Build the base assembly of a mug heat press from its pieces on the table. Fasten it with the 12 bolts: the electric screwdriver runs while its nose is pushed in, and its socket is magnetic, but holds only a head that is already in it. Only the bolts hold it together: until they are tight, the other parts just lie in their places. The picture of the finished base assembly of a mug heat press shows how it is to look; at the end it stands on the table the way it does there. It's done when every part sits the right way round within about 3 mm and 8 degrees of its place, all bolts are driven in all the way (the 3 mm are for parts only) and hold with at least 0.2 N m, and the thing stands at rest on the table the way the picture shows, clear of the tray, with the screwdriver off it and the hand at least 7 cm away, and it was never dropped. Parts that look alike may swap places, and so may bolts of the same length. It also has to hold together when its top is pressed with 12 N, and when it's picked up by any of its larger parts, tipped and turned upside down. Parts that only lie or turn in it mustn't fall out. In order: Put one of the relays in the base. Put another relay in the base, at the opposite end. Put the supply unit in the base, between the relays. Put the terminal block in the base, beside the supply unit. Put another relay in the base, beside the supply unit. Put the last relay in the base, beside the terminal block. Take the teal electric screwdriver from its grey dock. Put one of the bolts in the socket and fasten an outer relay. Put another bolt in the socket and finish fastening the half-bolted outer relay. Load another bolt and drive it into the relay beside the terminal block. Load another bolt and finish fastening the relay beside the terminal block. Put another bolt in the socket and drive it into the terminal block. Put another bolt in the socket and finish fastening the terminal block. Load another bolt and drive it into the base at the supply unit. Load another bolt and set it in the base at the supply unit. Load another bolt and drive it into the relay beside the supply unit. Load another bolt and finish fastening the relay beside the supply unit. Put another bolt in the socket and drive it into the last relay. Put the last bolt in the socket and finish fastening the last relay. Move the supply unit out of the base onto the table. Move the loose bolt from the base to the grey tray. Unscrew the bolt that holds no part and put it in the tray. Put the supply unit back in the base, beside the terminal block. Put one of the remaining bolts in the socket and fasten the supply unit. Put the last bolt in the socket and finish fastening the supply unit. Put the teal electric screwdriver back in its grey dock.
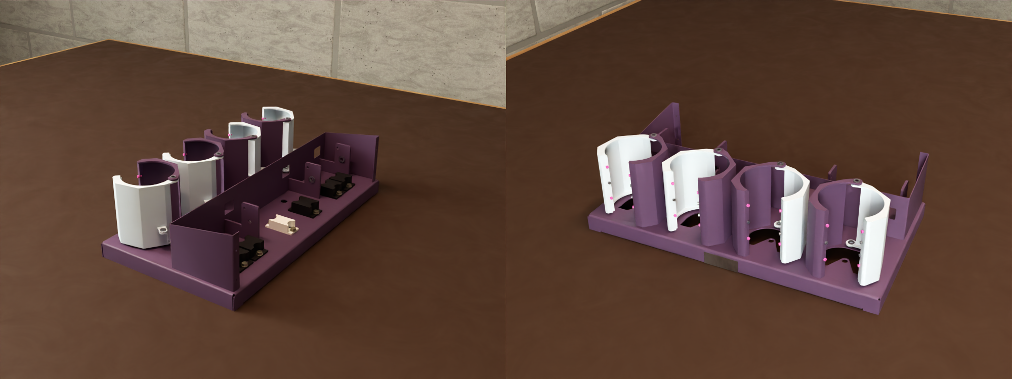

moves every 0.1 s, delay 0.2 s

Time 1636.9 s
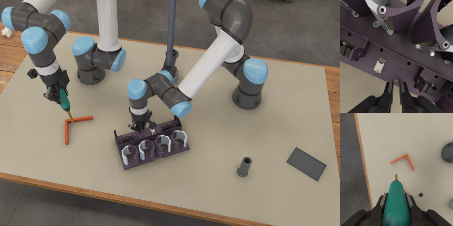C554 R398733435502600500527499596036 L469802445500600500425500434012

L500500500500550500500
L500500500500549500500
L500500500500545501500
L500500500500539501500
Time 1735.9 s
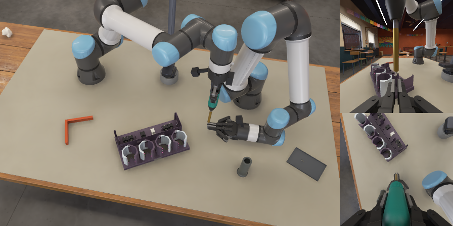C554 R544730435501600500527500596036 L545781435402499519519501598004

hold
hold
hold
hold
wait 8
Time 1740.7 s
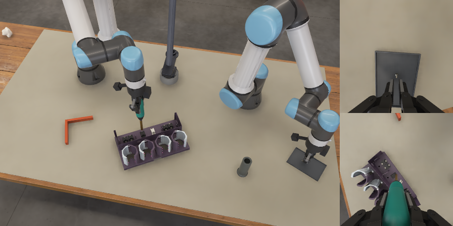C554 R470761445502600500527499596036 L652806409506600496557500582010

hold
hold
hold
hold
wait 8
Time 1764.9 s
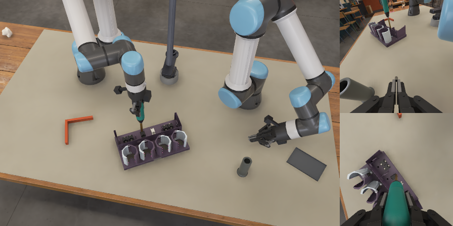C554 R470766444502600500527499596036 L588788425421559514528515595002

R500504500 L448489513512498525500
L454490512511498522500
L461492510509499519500
L471494507506499514500
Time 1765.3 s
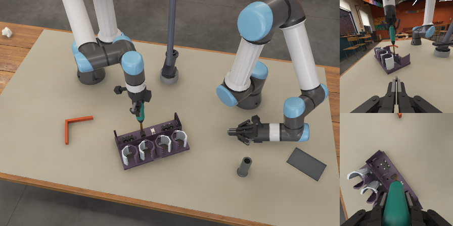C554 R470766444501600500527499596036 L565784430405524518521507598002

L482496505504499509500
L491498503
L497500501501500502500
hold
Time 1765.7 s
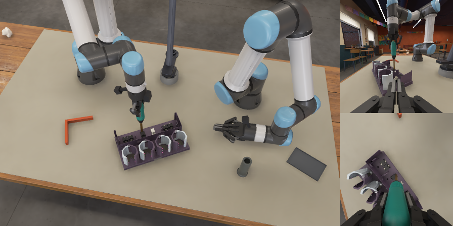C554 R470766444501600500527499596036 L551781434402502519519501598002

hold
hold
hold
hold
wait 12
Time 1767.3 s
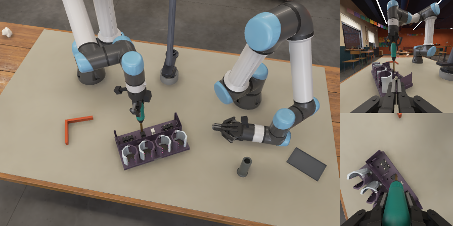C554 R470766444501600500527499596036 L551781434402500519519501598002

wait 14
R500501501 L498500500
R500495501 L495500501
R500487501 L492500502
R500475500 L491500502
R501461499 L491500501
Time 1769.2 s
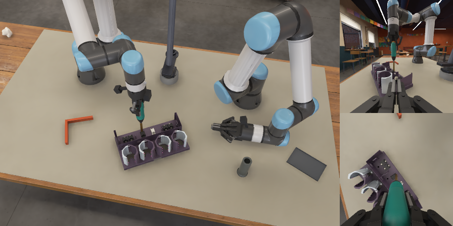C554 R470765445502600500527500596036 L549781434402500519519500598002

R503453499 L492499501
R512453499 L494499501
R529462497
R543474495
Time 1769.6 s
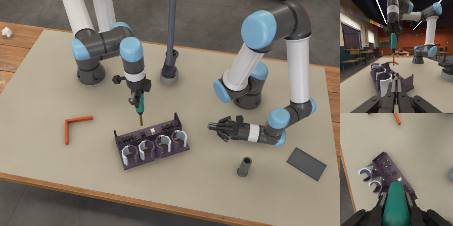C554 R471748444502600500527500596036 L545781435402500519519501598002

R550481494
R552484493
R554485493
R553485493
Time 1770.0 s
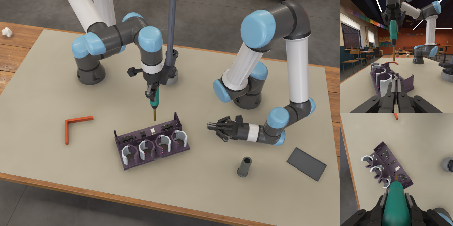C554 R489737442501600500527500596036 L545781435402500519519500598002

R553485493
R554486493
R553487494
R551486494
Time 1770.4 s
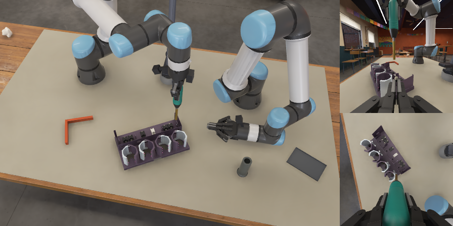C554 R512730439501600500527500596036 L545781435402500519519501598002

R551486494
R546491494
R537502495
R525510497
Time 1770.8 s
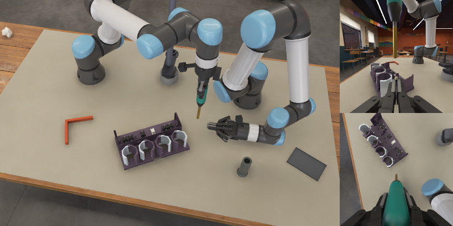C554 R535725436501600500527500596036 L545781435402500519519501598002

R511513498
R502510500
R499505500
R500500500
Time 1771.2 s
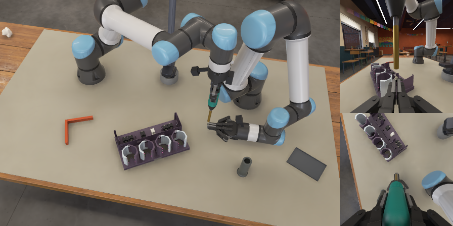C554 R543729435501600500527500596036 L545781435402500519519501598002

hold
hold
hold
hold
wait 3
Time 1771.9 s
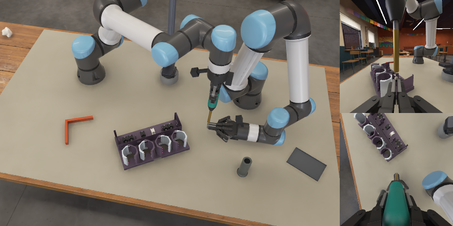C554 R543730435501600500527500596036 L545781435402500519519501598002

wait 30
R500500500
R500503500501499500500
R499505500
R499505500
R500502500
R501501500
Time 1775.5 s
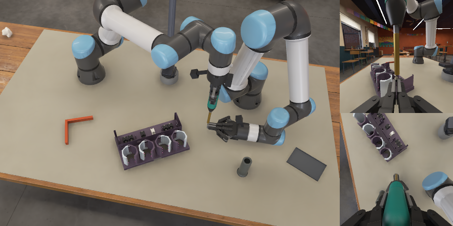C554 R543732435501600501526499596036 L545781435402500519519501598002

R501501500
hold
R501501500
hold
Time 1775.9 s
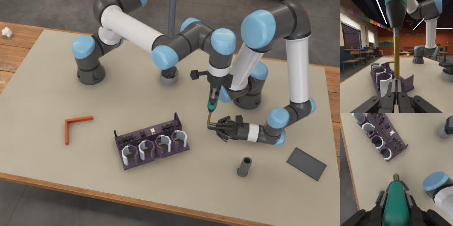C554 R543733435501600501526499596036 L545781435402500519519501598002

R502501500
R502500500
hold
hold
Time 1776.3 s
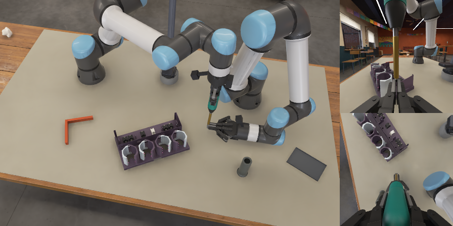C554 R544733435501600500526499596036 L545781435402500519519501598002

R499499501
hold
hold
hold
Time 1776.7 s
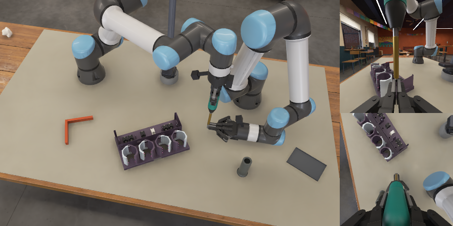C554 R544733435501600500526500596036 L545781435402500519519501598002

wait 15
R500499500 L500500500500500500508
R500498500 L499500500500500501500
R500497500
R501496500 L500500500
hold
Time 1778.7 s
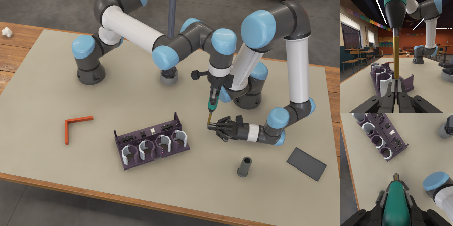C554 R544733435501600501526499596036 L545781435402500519519501598003

R502499500
R502501500
R501502500
R500502499
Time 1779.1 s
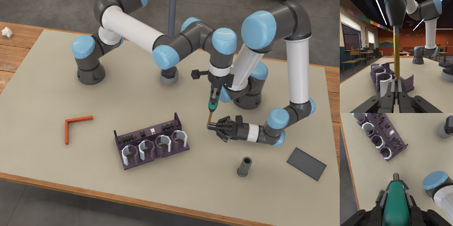C554 R544732435502600501526499596036 L545781435402499519519501598003

R500501499
R499500500
R498499500
R498499500500505500500
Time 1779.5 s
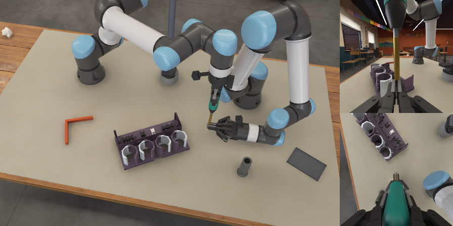C554 R545734435501600501526499596036 L545781435402499519519501598003

R498500500500514500500
R498501500500525501500
R498501499500535501500
R499501499500542500500
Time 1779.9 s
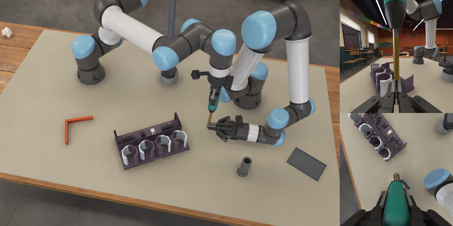C554 R544734435502600501536499593036 L545781435402499519519501598003

R500501499500544500500
R500501500501544500500
R499501501501543500500
R499501501500537500500
